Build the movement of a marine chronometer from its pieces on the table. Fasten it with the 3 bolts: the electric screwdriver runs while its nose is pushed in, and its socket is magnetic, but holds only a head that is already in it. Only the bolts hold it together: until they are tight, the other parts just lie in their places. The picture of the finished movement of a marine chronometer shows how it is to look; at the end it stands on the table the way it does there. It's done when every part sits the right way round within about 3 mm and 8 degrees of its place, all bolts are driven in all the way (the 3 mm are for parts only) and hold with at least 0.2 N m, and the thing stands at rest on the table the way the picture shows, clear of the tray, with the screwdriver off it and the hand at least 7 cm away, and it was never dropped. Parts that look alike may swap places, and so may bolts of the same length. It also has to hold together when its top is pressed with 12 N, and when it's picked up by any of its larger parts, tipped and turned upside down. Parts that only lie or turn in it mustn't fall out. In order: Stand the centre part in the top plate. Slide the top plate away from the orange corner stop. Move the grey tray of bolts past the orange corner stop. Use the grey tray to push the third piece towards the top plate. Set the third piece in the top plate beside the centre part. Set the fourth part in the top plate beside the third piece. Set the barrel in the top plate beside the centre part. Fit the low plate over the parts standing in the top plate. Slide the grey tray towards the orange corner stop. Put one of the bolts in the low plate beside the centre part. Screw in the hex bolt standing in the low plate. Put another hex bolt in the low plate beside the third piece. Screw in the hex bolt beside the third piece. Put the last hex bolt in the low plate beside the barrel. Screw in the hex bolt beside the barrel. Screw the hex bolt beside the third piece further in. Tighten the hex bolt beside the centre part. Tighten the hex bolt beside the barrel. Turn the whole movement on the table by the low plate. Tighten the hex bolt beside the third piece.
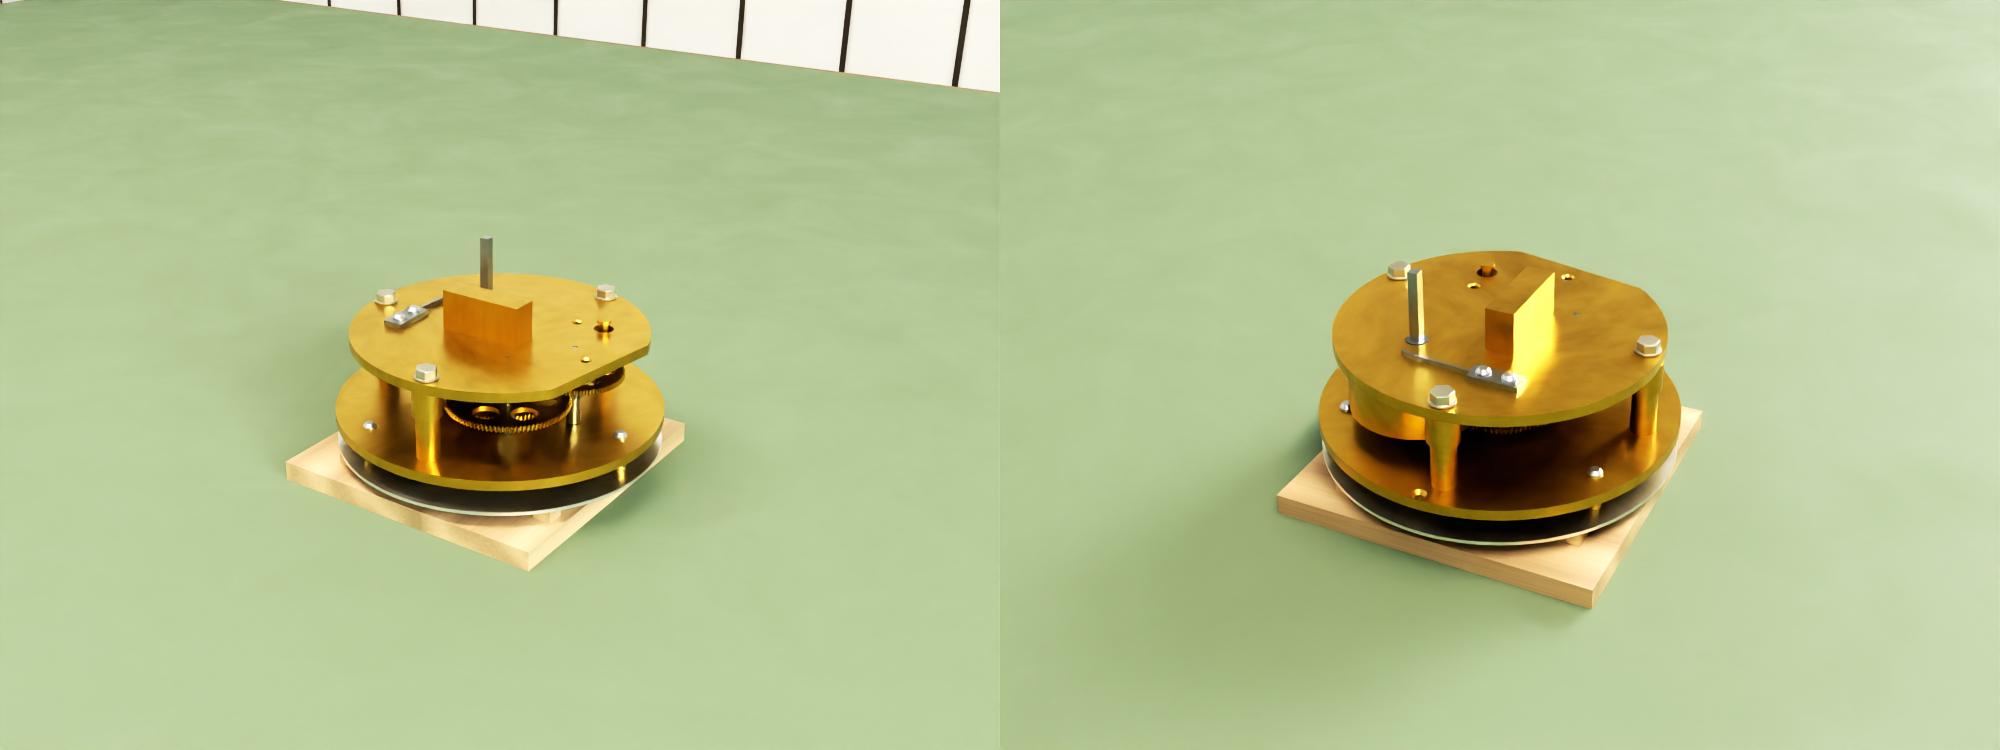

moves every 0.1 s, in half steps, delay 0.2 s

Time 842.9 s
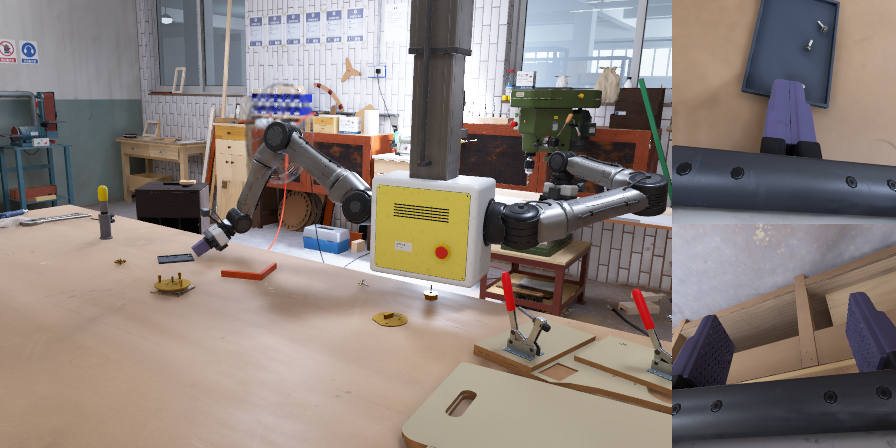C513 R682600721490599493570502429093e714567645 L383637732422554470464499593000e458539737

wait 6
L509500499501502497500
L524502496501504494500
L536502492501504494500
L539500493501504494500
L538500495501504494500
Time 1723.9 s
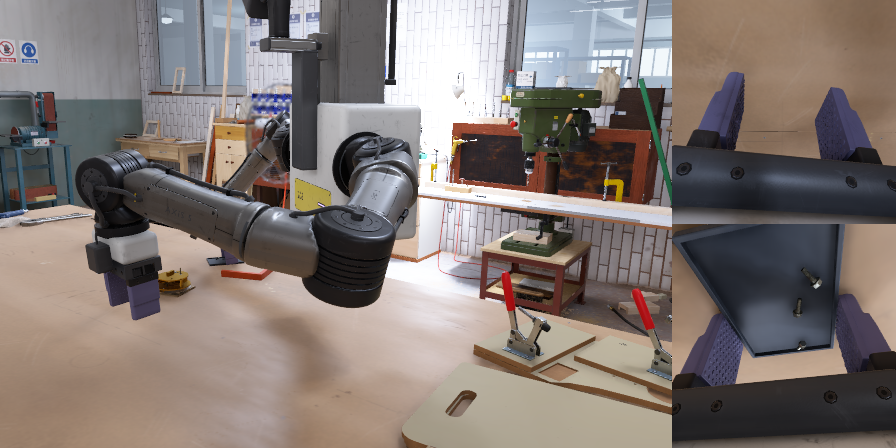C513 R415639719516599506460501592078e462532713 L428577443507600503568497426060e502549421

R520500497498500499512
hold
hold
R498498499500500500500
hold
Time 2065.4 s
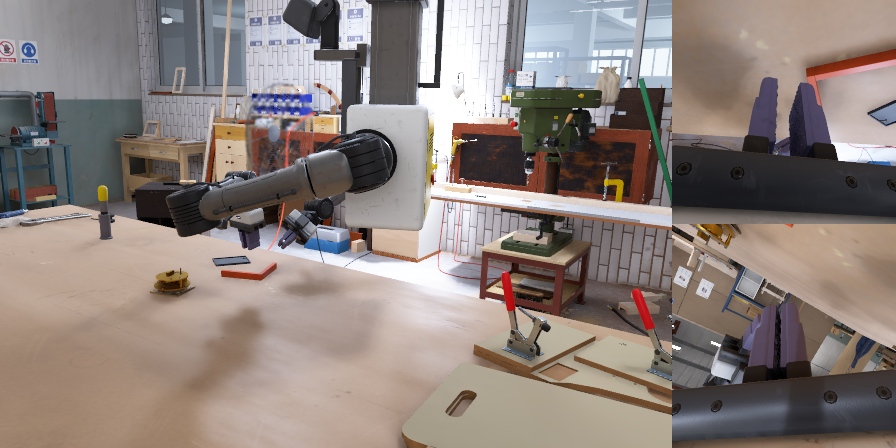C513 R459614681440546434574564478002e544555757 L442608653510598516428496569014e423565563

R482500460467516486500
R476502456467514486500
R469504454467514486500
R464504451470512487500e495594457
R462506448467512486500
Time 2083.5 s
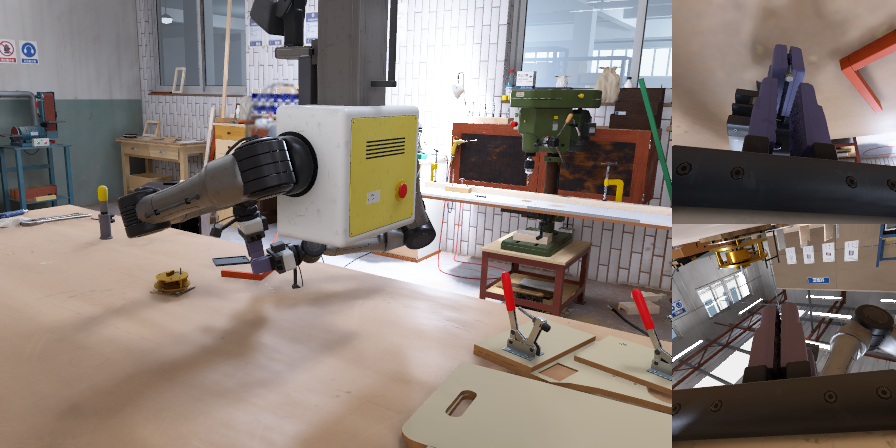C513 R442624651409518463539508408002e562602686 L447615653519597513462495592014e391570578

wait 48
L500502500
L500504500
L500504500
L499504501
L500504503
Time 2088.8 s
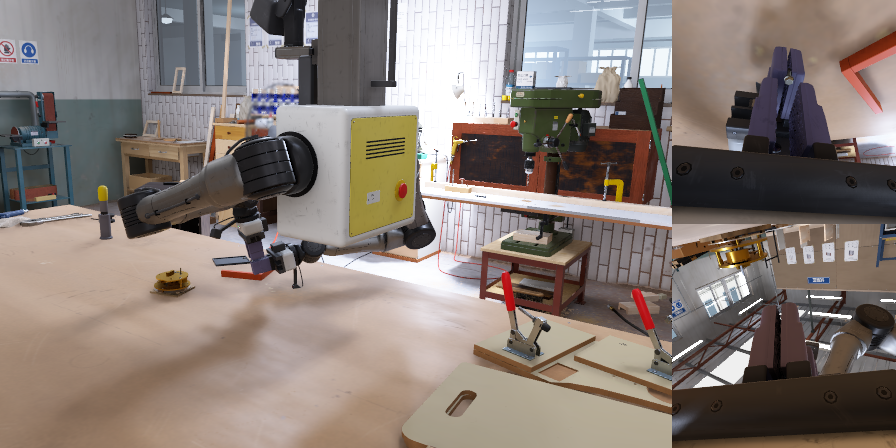C513 R442624651409518463539508408002e562602686 L447616653519597513462495592014e391570578

hold
L500502500
L500502500500500500497
hold
hold
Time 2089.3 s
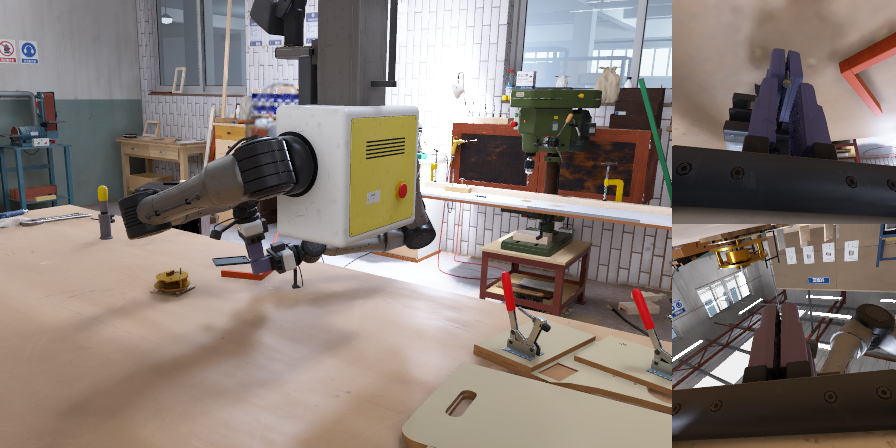C513 R442624651409518463539508408002e562602686 L447616653519597513462495592014e392571578

L500500500500500500497
hold
L500498500500500500497
hold
hold
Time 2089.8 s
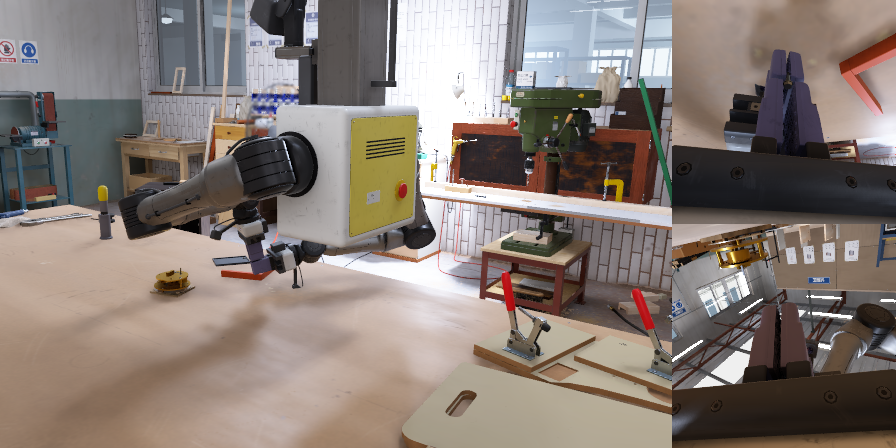C513 R442624651409518463539508408002e562602686 L447617653519597513462495592007e392571578

L500500500
L500500500500500500507
hold
L500502500
hold
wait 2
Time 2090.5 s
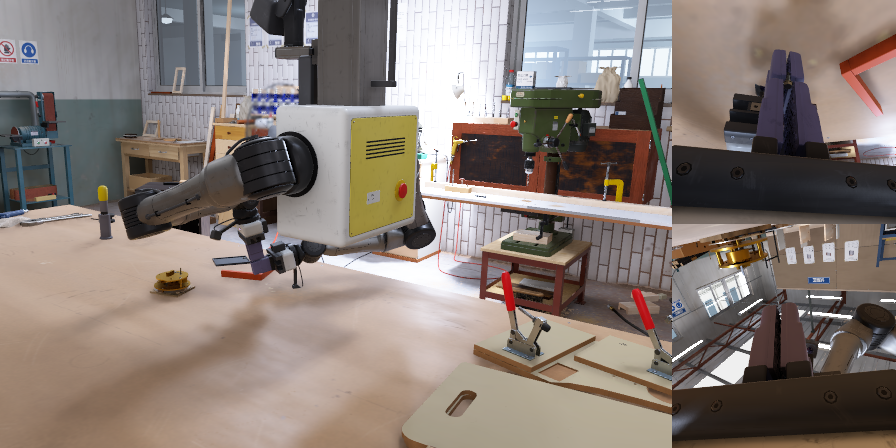C513 R442624651409518463539508408002e562602686 L447617653519597513462496592006e392571578

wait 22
L500500500500500500515
L500500500500500500508
hold
hold
hold
hold
hold
L500498500
L500496500
L500494500
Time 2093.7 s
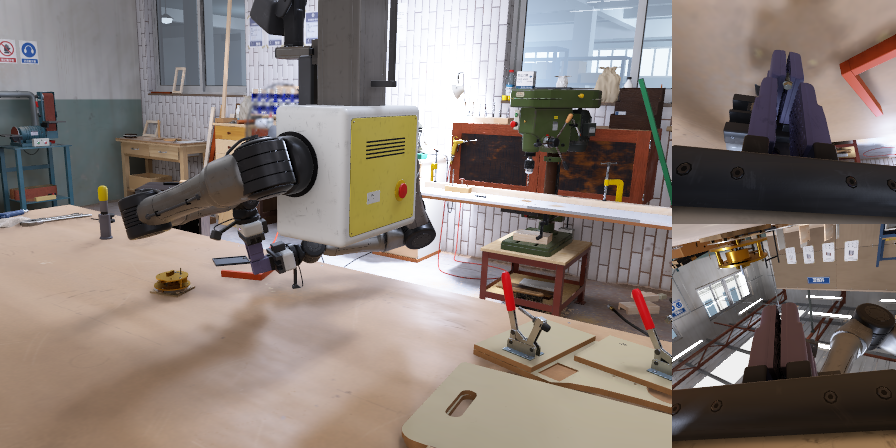C513 R442624651409518463539508408002e562602686 L447617653519597512462496592014e392571578

L500492500
hold
hold
hold
hold
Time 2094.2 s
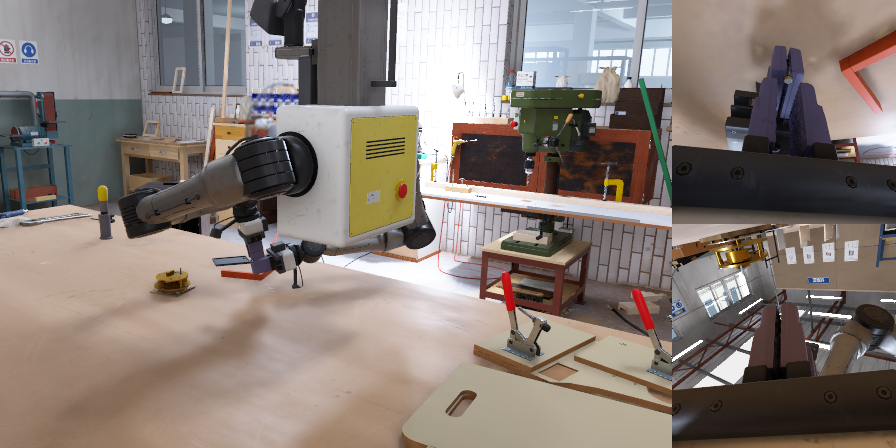C513 R442624651409518463539508408002e562602686 L447615653519597512462496592014e392570578

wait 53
L500502500
L500504500
L500504500
L500504500
L500502500500500500497
hold
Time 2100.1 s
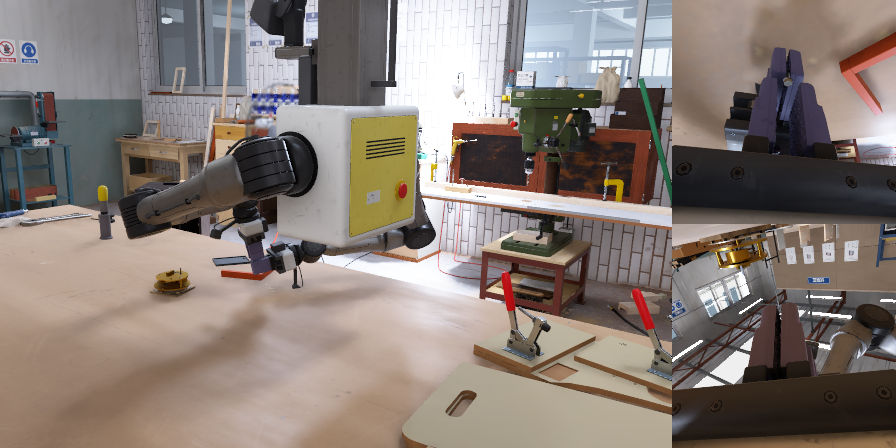C513 R442624651409518463539508408002e562602686 L447616653519597513462496592014e392571578

L500500500
hold
hold
L500500500500500500497
hold
L500500500500500500497
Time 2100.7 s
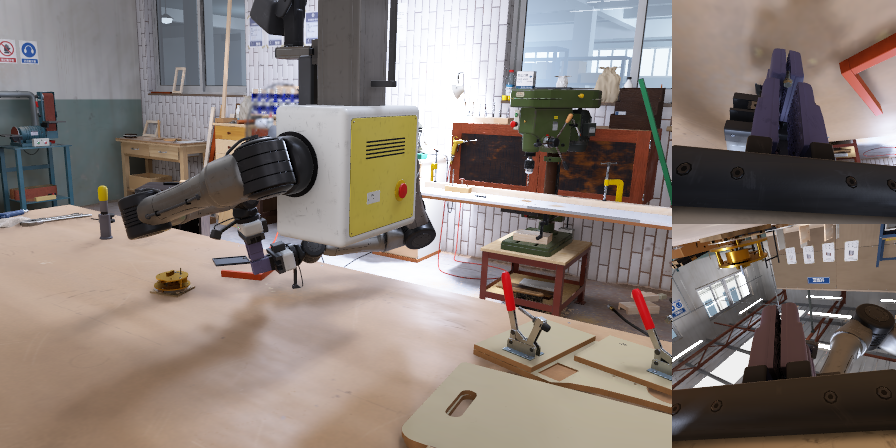C513 R442624651409518463539508408002e562602686 L447616653519597513462496592011e392571578

hold
hold
R500500500500500500505
hold
L500502500500500500507
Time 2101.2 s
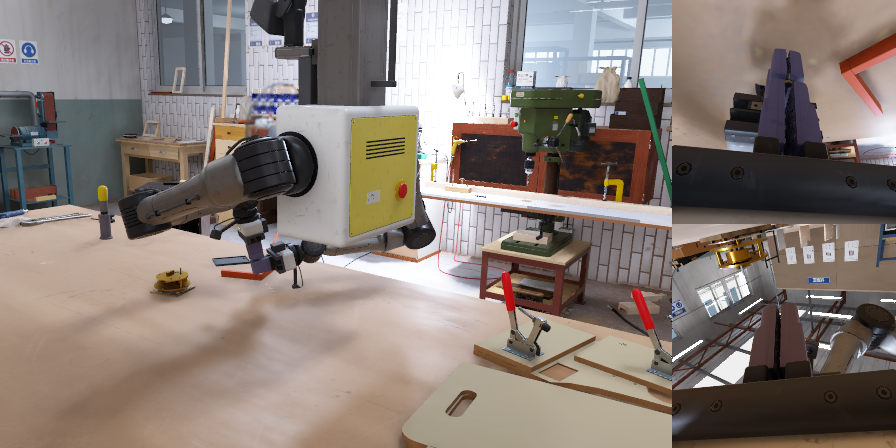C513 R442624651409518463539508408002e562602686 L447616653519597512462496592005e392571578

hold
hold
hold
hold
hold
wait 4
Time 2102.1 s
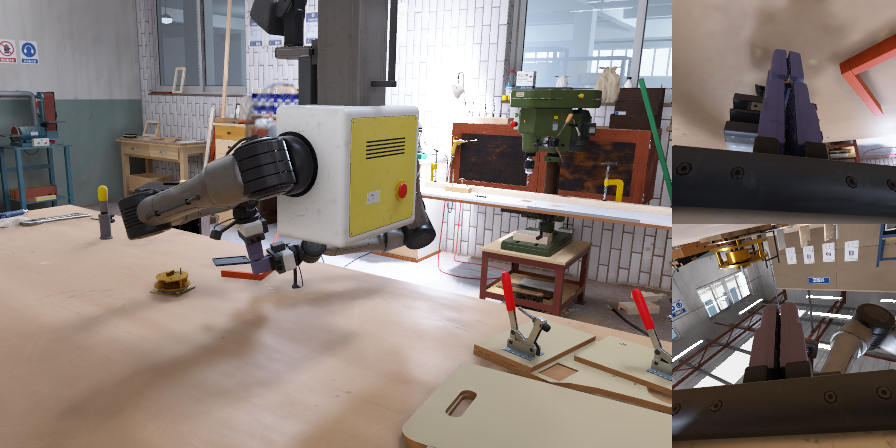C513 R442624651409518463539508408002e562602685 L447617653519597512462496592005e392571578

hold
hold
hold
hold
hold
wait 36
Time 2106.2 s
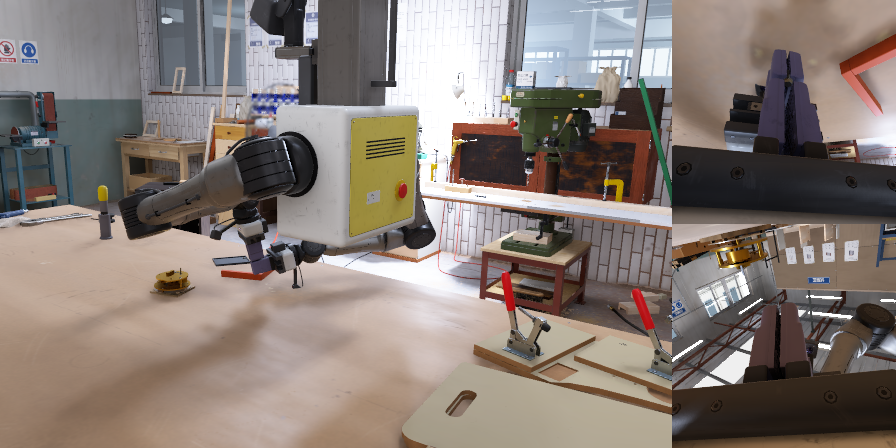C513 R442624651409518463539508408002e562602686 L447617653519597512462496592005e392571578

hold
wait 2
R500500500500500500514
R500500500500500500513
hold
hold
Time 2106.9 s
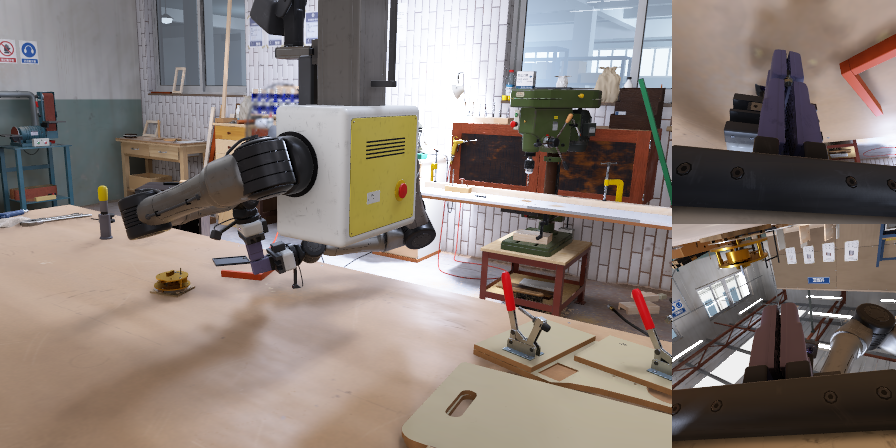C513 R442624651409518463539508408002e562602686 L447617653519597512462496592005e392571578

hold
hold
R504500502
R520500506
R536500515
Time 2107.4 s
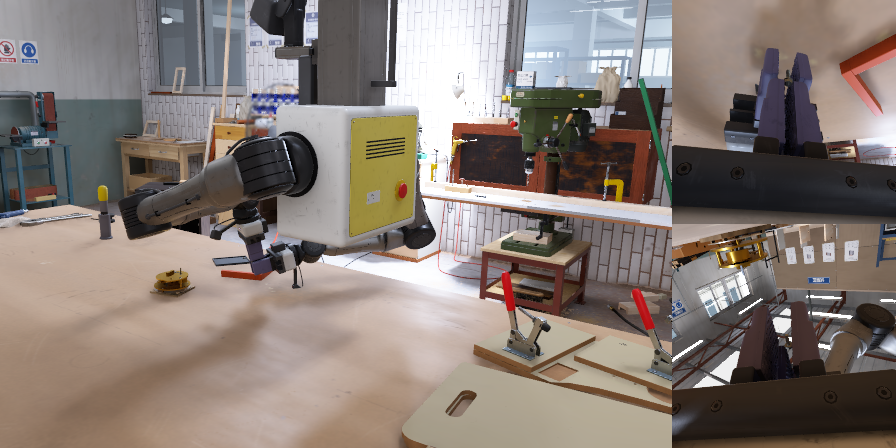C513 R442624651409518463539508408015e562602686 L447617653519597512462496592005e392571578

R549496528506498497500
R547492535513496496500e517416558
R530484535521494494500 L499492501
R515478533529492492500 L499486499
R506480530531492490500 L499482496
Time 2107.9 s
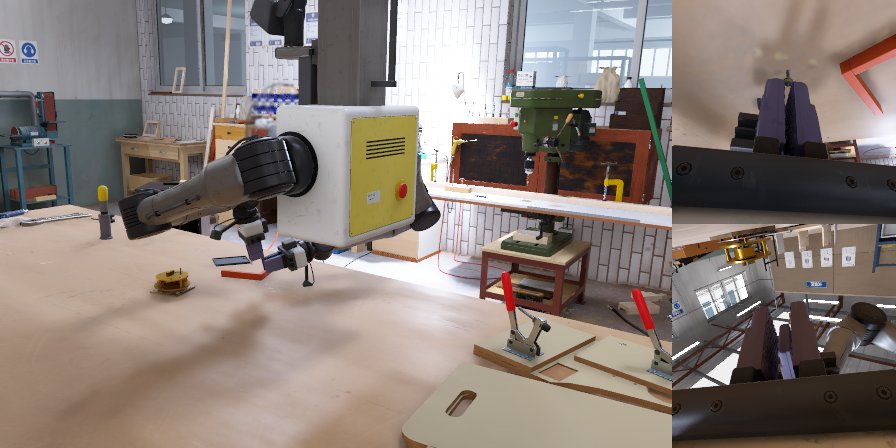C513 R451623656410521462540512409015e567588696 L447617653519597513462495592005e392571578

R502476534534490490500 L497482500
R500474538533488488500 L487484504500496500500
R500472535533486488500 L473490503499490501500
R501474530533484488500 L449500501499482501500
R502476528533484488500 L426506498499474501500
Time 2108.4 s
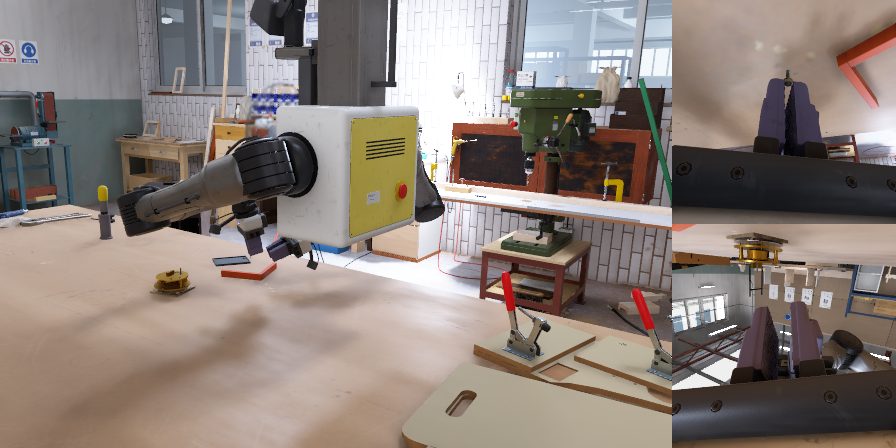C513 R453617666416539463550532420015e570583697 L446612653519597513461495592005e391569578

R501476530530482488500 L411508499497468503500
R500476533530482488500 L405508502497466503500
R502474534529480487500 L402510504497464503500
R502474531527480488500 L404512506499464501500e484492474
R503474530527478488500 L402514507499462501500
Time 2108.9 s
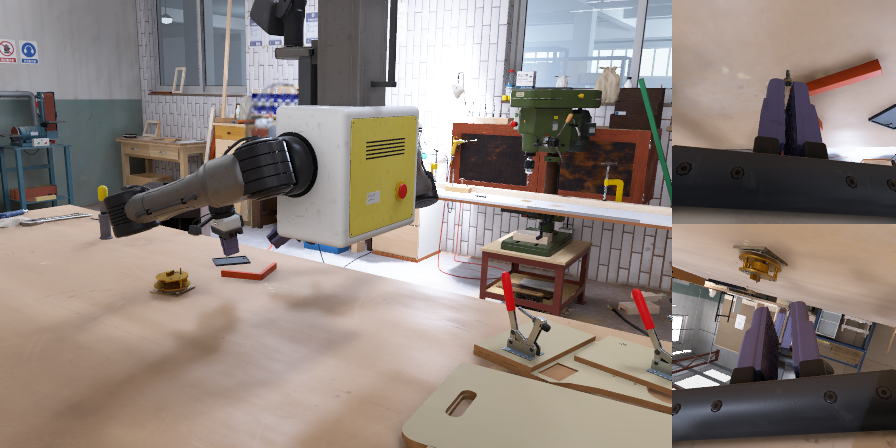C513 R453609674427559466565547440015e567574704 L426613653514598515440497580005e386568570

R505474531526478487500 L401514506499464501500
R505474534526476487500 L399512507499464501500
R502474534526476487500 L401510509501464501500
R502472534524476485500 L402510507501464501500
R502470531522474485500 L409510506501466501500
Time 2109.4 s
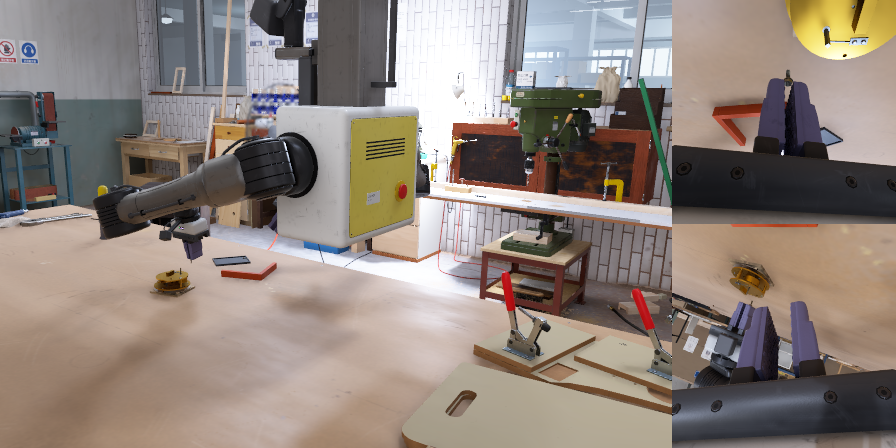C513 R454602682441575469580550467015e562568708 L398617655508598516417497556005e383567565

R502470531522474485500 L429508504501474501500
R503472533522474485500 L450504503501482501500
R505472534519472485500 L473502501500490500500
R503472533517472484500
R502472534517472484500
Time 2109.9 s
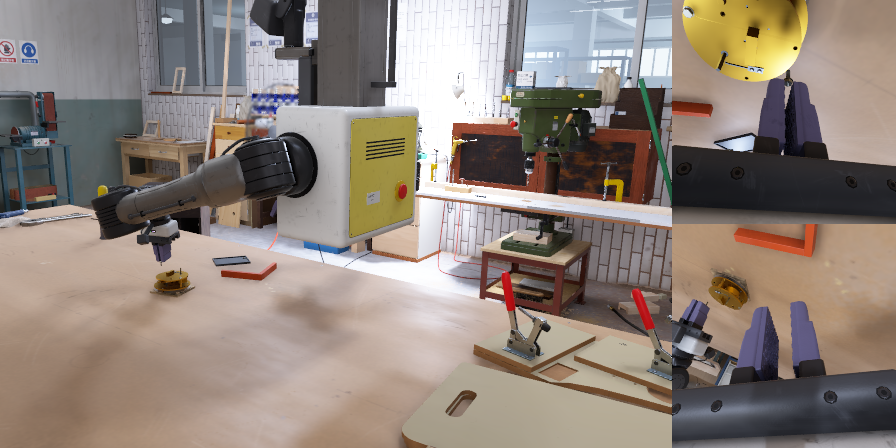C513 R454595689457586474590543495015e555565711 L378619656503598519406497533005e383567565

R503472533517472484500
R505472534515470483500e469474510
R505472534513470482500
R505470534513470482500
R505472534513470482500
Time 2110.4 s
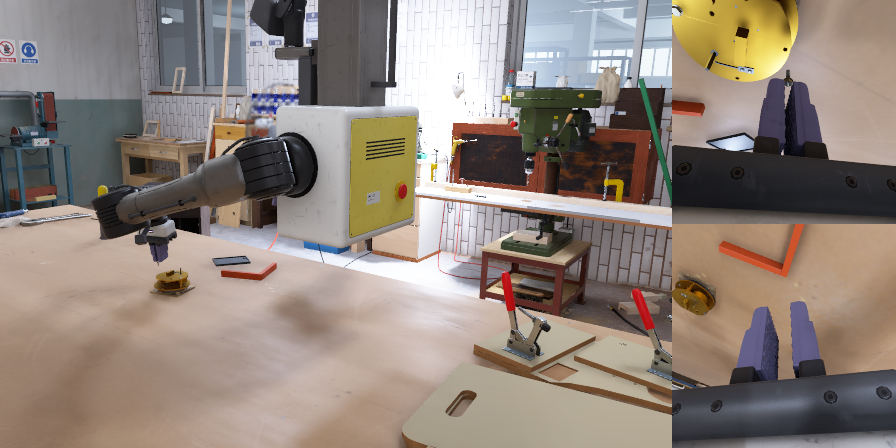C513 R455587698479596480592526528015e546561714 L376619656503598519405497530005e383567565

R505472534510470482500
R505474531508472482500e471472508
R503478527508476485500e480464508
R504484521506482489500e487466507
R501492510503490494500 Le499492501
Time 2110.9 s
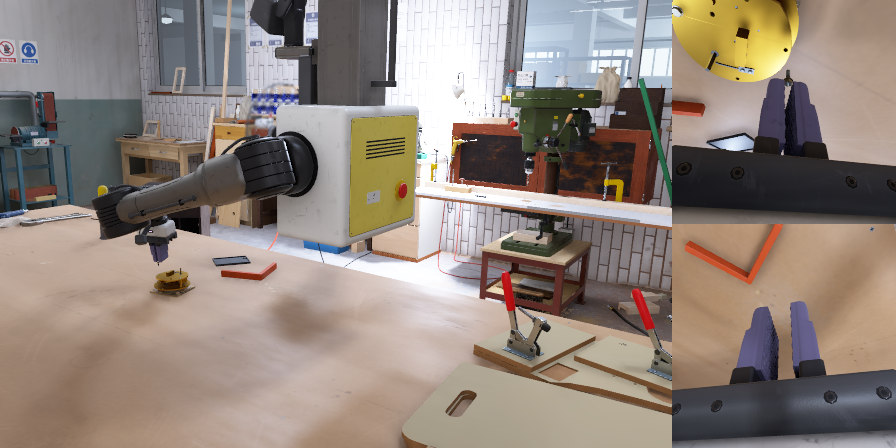C513 R456580706498599486585509552015e538555716 L376619656503598519405497531005e383567565

hold
R500500500
hold
hold
hold
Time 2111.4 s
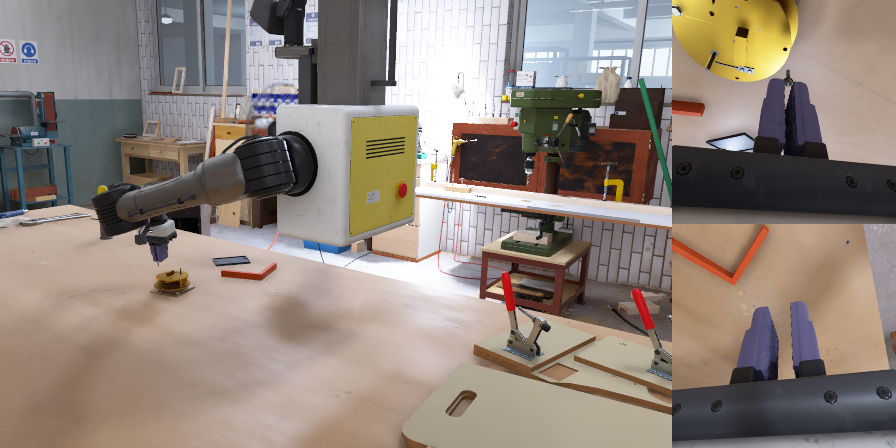C513 R456578709506599490579502561015e536550716 L376619656503598519405497531005e383566565

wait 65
L500504500
L501512499
L504518499500498503500
L503518497
L503514497
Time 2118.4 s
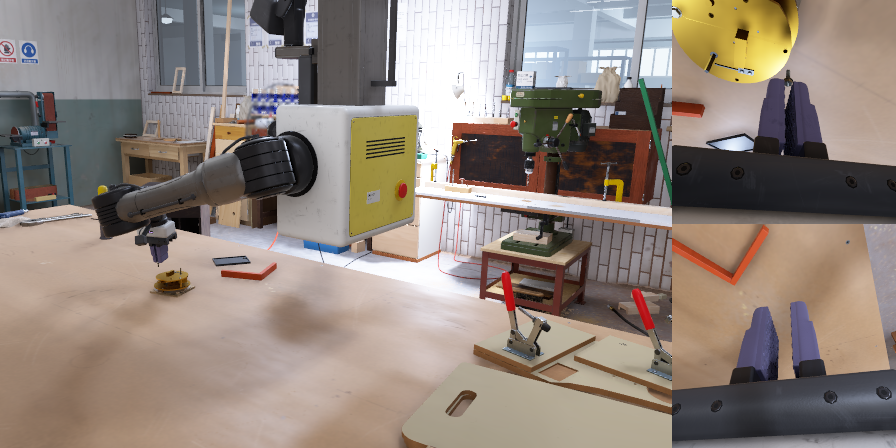C513 R456578709506599490579502561015e536550716 L376620656503598519405497531005e383566565

L500510497
L500506497
L500506497
L500506500
L500504500
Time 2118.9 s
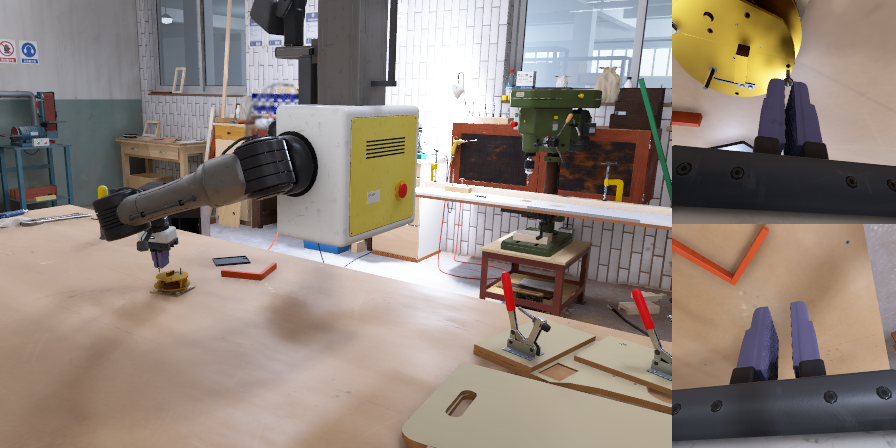C513 R456578709506599490579502561015e536550716 L376623655501598519405496530005e383568564

hold
hold
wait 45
L501500501
L501502501
hold
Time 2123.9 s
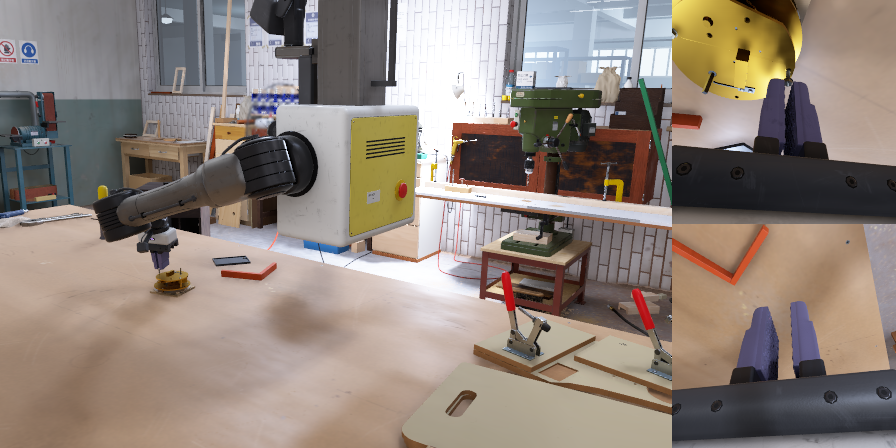C513 R456578709506599490579502561015e536550716 L376624655501598519405496530005e383568564

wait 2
L500502500
hold
L500502500
L500502500
L500504500
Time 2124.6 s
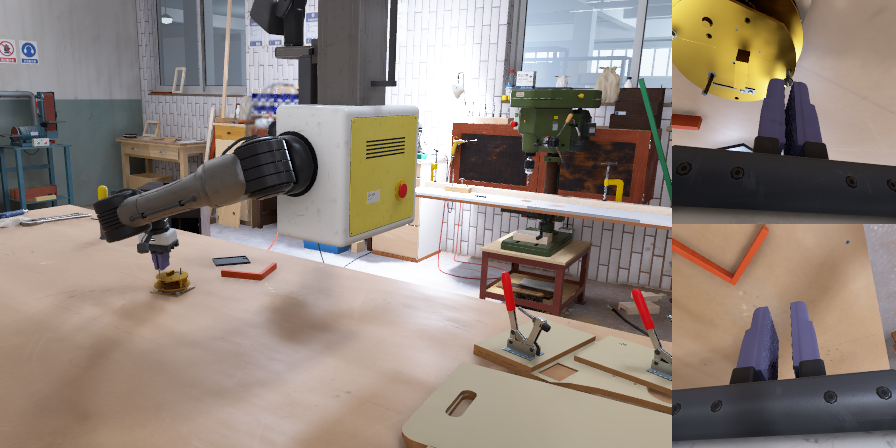C513 R456578709506599490579502561015e536550716 L377625655501598519405496530005e384569564

L501504499
hold
L501504499
hold
hold
hold
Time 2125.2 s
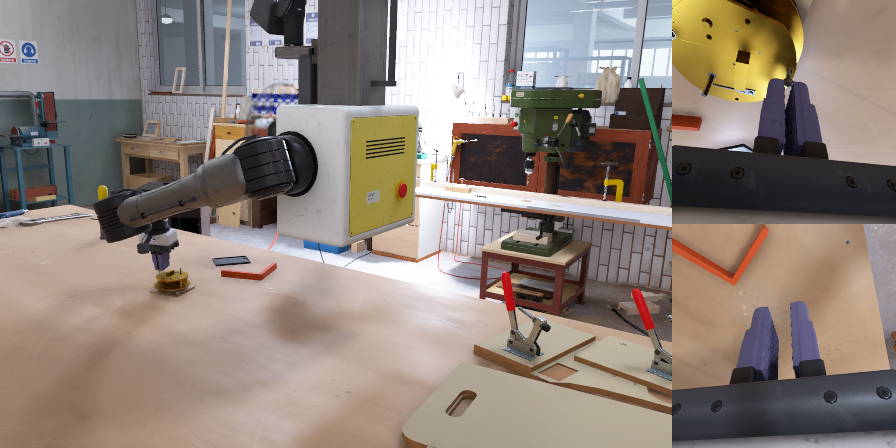C513 R456578709506599490579502561015e536550716 L377625655501598519405495530005e384569564

hold
hold
hold
hold
hold
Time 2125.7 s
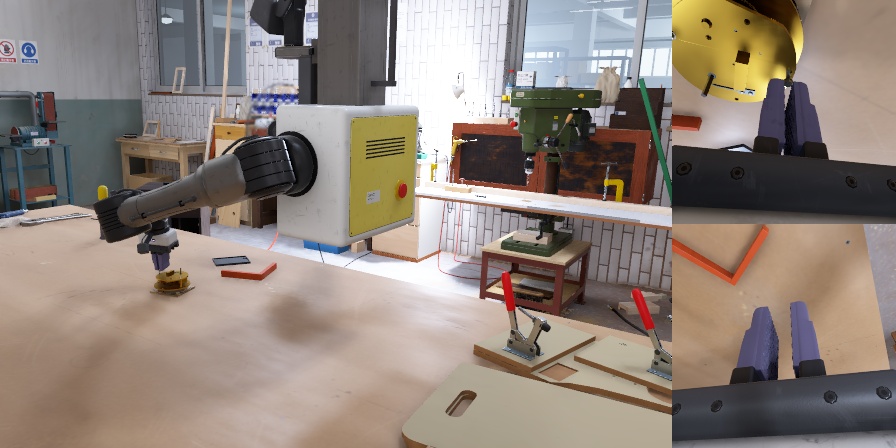C513 R456578709506599490579502561015e536550716 L377625655501598519405495530005e384569564

hold
hold
hold
hold
hold
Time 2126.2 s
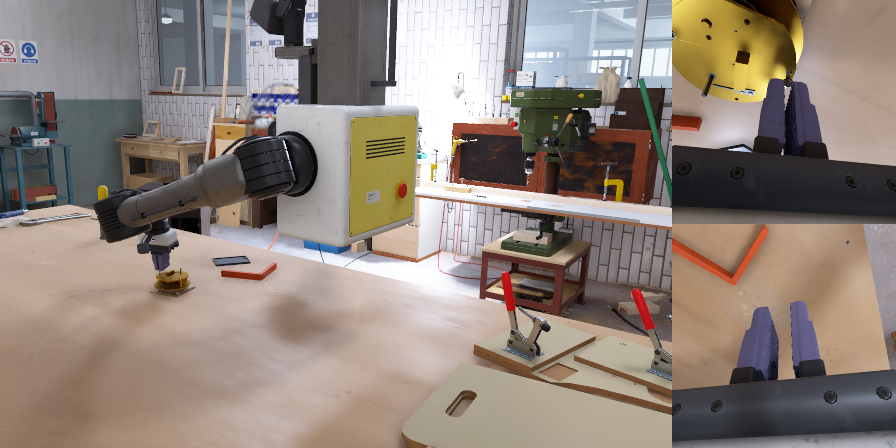C513 R456578709506599490579502561015e536550716 L377625655501598519405495530005e384569564

hold
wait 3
L500498500
L500496500
L500494500
hold
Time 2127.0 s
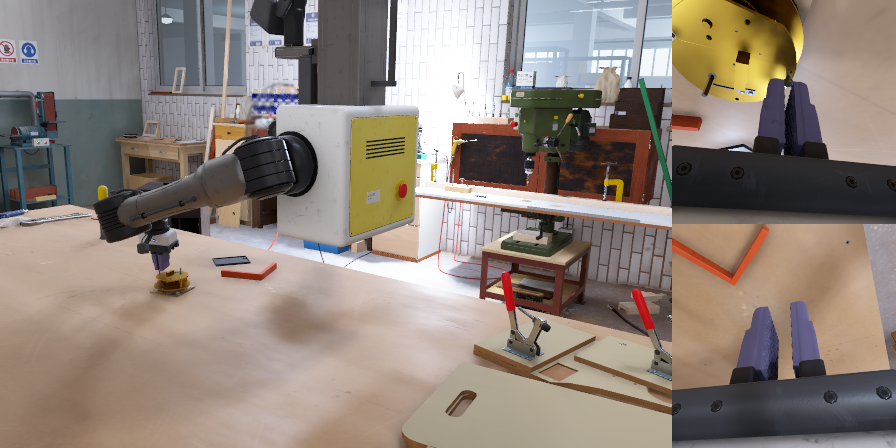C513 R456578709506599490579502561015e536550716 L377625655501598519405496530005e384569564

hold
L500498500
hold
hold
hold
hold
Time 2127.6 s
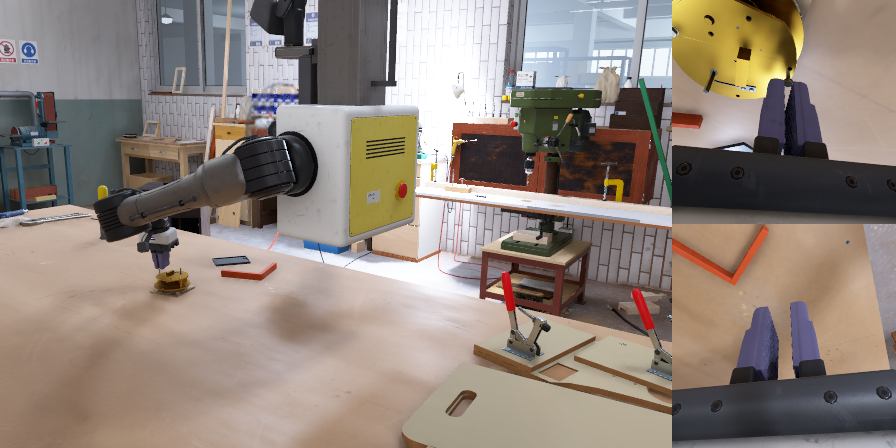C513 R456578709506599490579502561015e536550716 L377624655501598519405496530005e384568564

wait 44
L499502501
hold
L499502501
L500502500
hold
L500502500
L500502500
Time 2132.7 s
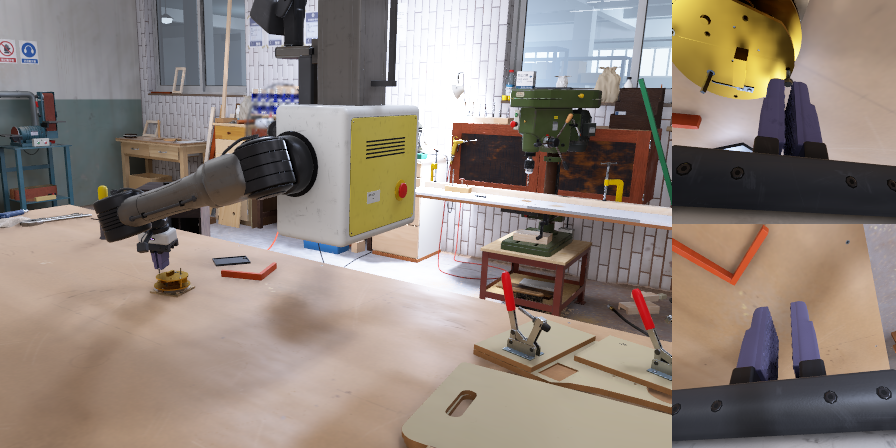C513 R456578709506599490579502561015e536550716 L376625656501598519405496530005e384569565

L501504501
hold
L500504500
hold
L500504500
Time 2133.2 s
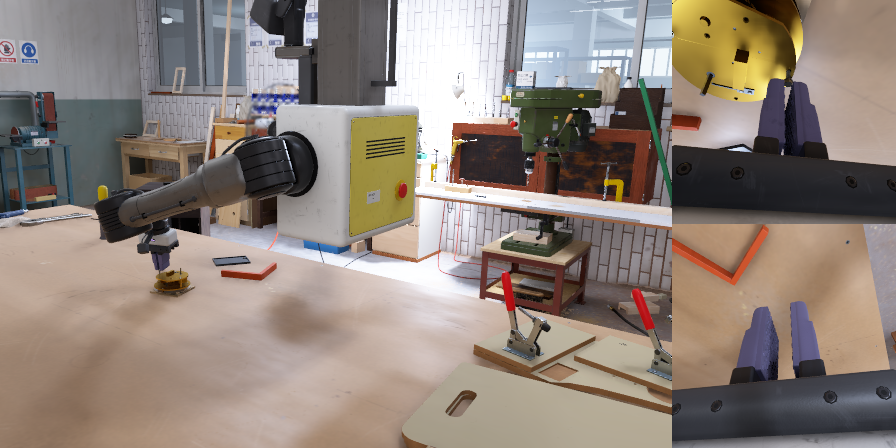C513 R456578709506599490579502561015e536550716 L376625656501598519405496530005e384569565

hold
hold
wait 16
L500502500
hold
L500504500
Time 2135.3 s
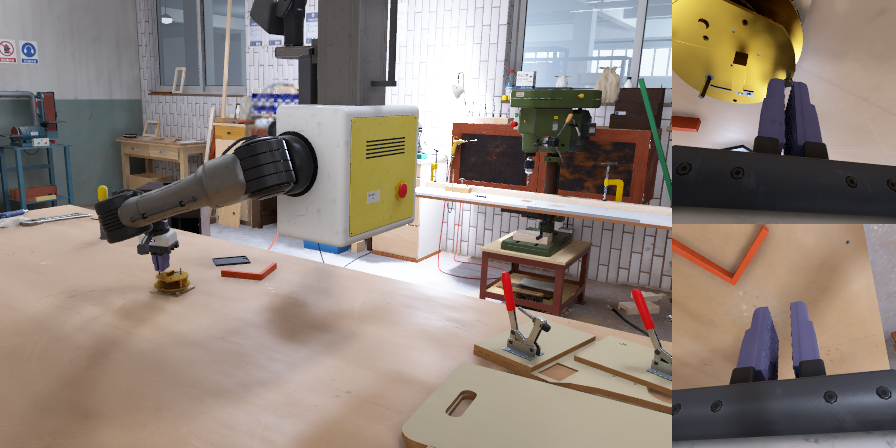C513 R456578709506599490579502561015e536550716 L376626656501598519405496530005e384569565

L499504499
hold
L499502499
L497502500
hold
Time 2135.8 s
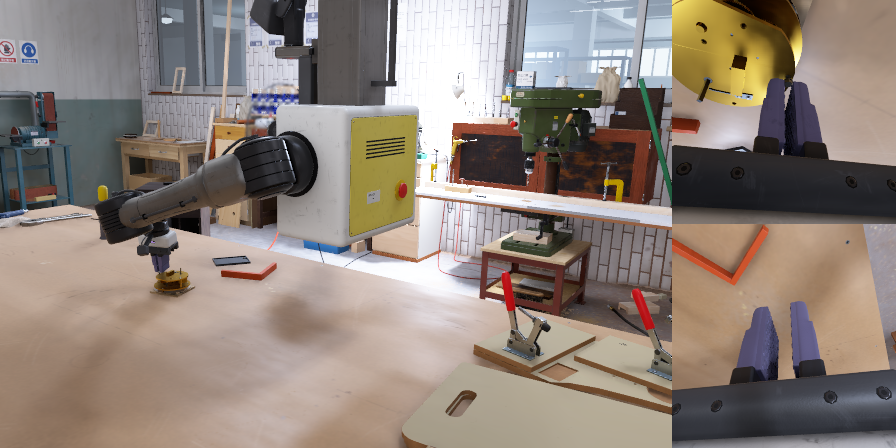C513 R456578709506599490579502561015e536550716 L376626656501598519405496530005e384570565

L499500499
L500500497
L503500497
L504500499
L503500500
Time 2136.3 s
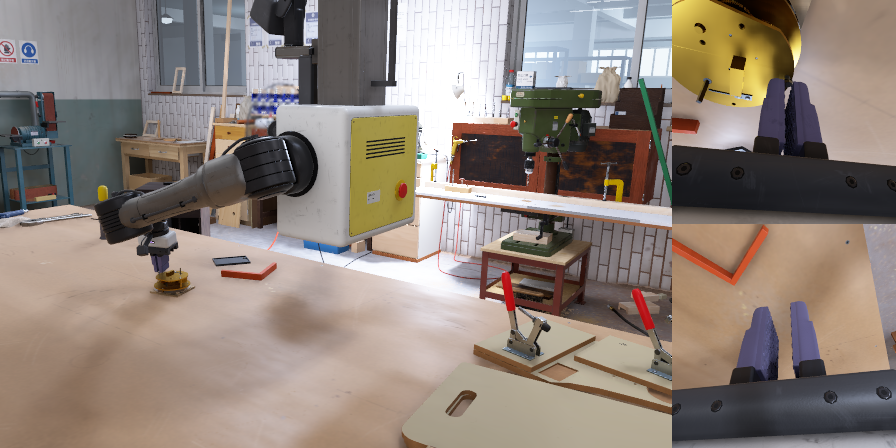C513 R456578709506599490579502561015e536550716 L376627656501598519405496530005e384570565

L501502501
L500502503
hold
hold
L501500501501500499514
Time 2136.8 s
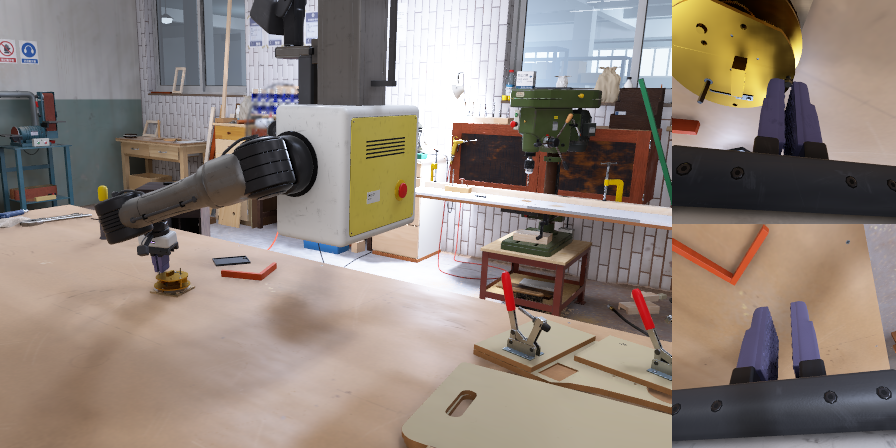C513 R456578709506599490579502561015e536550716 L376627655501598518405496530005e384570565

L501500501501500499506
hold
hold
hold
hold
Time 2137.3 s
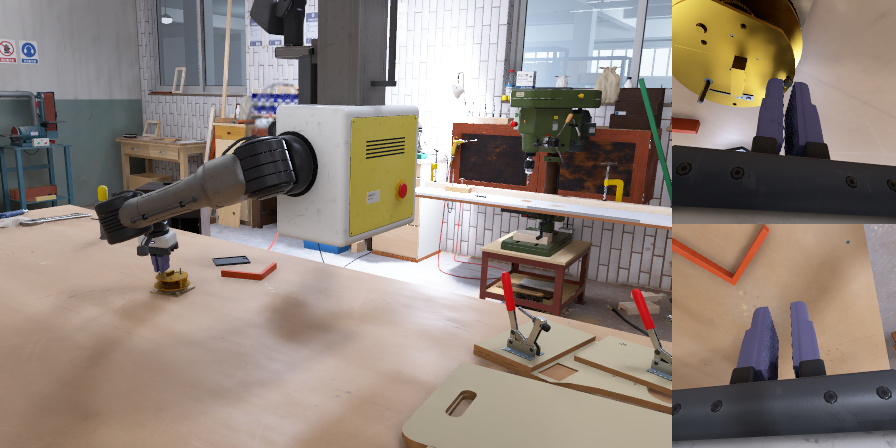C513 R456578709506599490579502561015e536550716 L376627655502598519405496530006e384570565

hold
hold
L500496500
L500494500
L499494499
L499496499
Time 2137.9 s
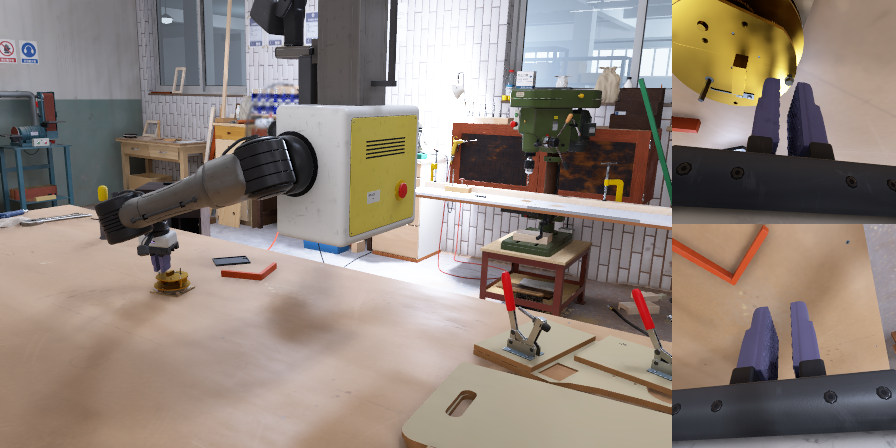C513 R456578709506599490579502561015e536550716 L377626656502598519405496530011e384570565

hold
hold
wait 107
L500500500499500501503
L500502500494500503500
L500502500489500503500
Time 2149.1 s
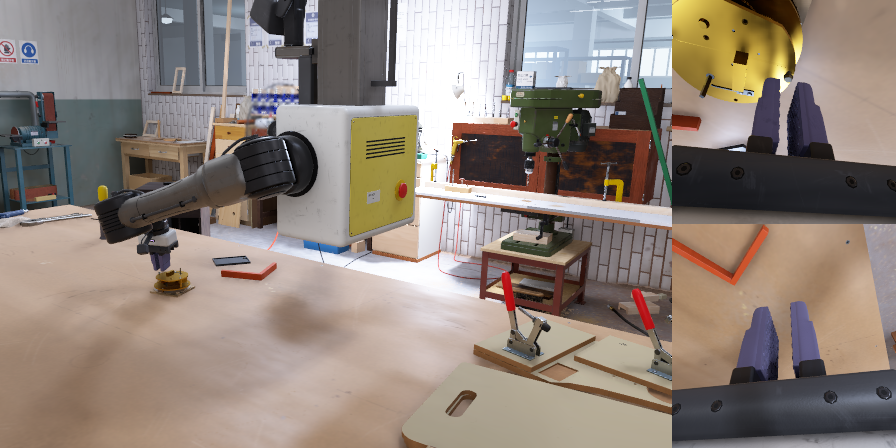C513 R456578709506599490579502561015e536550716 L376626656502598519405496530011e384569565

L500504503484500504497
L499504501482500504500
L499502501483500505500
L500502500487500504500
hold
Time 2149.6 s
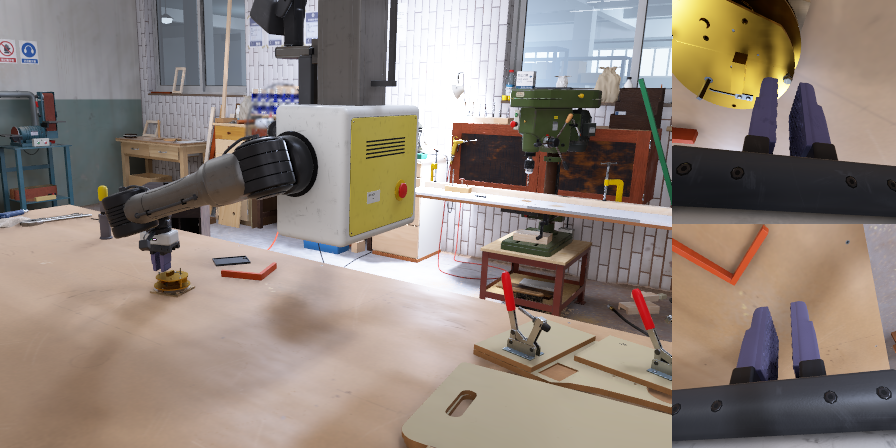C513 R456578709506599490579502561015e536550716 L376627656499600507405497530012e386568570

L500500500497500500500
hold
hold
hold
hold
